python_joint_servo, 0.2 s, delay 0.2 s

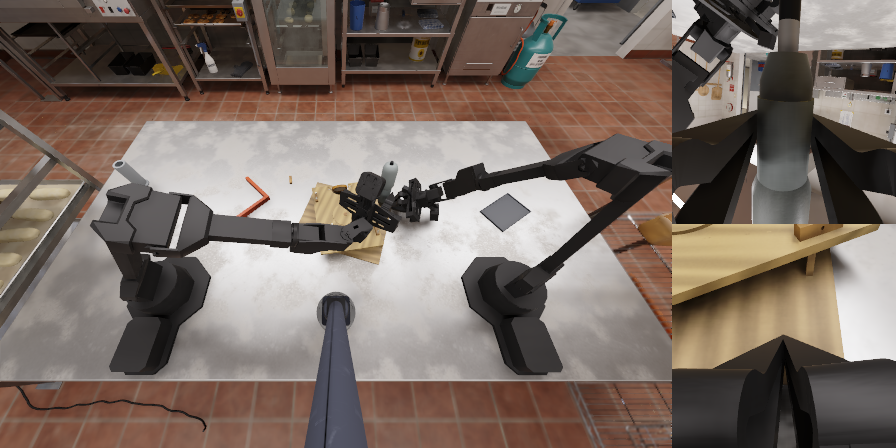R joints 30 13 134 97 33 -133, 343 -179 779, 17 73 -67, 97 -23 -1, 0. L joints 84 31 81 -92 47 -70, 269 -128 951, 79 -57 -24, 57 82 -5, 29. Head 0 60. Camera -93 0 1412, 50 0 -87, 0 -100 0
right.servo_j([0.520, 0.226, 2.344, 1.684, 0.584, -2.327])
right.gripper.move(0.000)
left.servo_j([1.470, 0.545, 1.413, -1.598, 0.812, -1.215])
left.gripper.move(0.029)
head.move(0.001, 1.046)

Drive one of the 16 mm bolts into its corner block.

left.servo_j([1.470, 0.547, 1.417, -1.604, 0.812, -1.208])
left.gripper.move(0.019)
